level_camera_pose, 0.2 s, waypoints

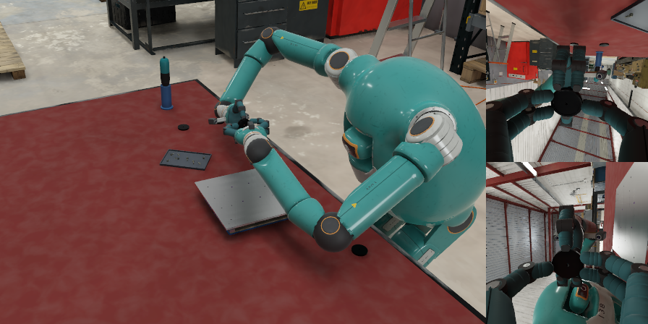R 21 752 1462, 28 -26 -93, 8 97 -24, 32, tips 0 -25 129, 12 24 131, -12 24 131. L 19 753 1468, -18 15 97, -98 2 -18, 33, tips 0 26 129, 12 -24 131, -12 -24 130. Base. Camera 913, 1 52 86, 100 -2 0
R505688615528474407508597476032t500500500i500500500m500500500 L505688617482515597402502482033t500500500i500500500m500500500 B500500500

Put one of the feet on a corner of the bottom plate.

R505688615528474407508597476017t500501499i500499500m500498500 L505688617482515597402502482018t500493498i500507498m500507497
